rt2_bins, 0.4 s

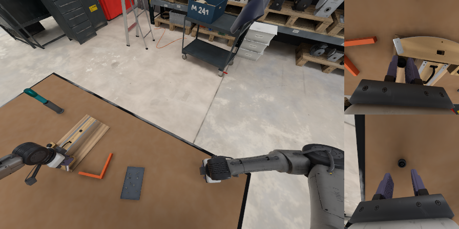R 268 -176 54, 1 0 -100, -100 -5 -1, 44. L 321 553 68, 0 -1 -100, 46 89 0, 21. Base. Head 0 60. Camera 227 0 710, 50 0 -87, 0 -100 0

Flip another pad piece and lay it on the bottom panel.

0 128 128 128 128 128 128 137 130 128 128 128 128 128 214 128 128 128 128 128
